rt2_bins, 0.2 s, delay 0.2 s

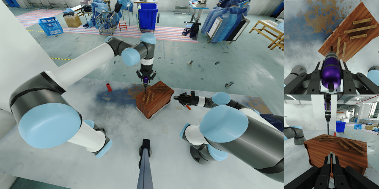R 387 -201 232, 17 97 -15, 98 -18 -1, 2. L 411 57 371, -1 1 -100, 0 -100 -1, 36. Camera -87 11 856, 60 9 -80, 15 -99 0

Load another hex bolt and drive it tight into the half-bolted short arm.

0 128 128 128 128 128 128 255 127 118 140 128 128 128 178
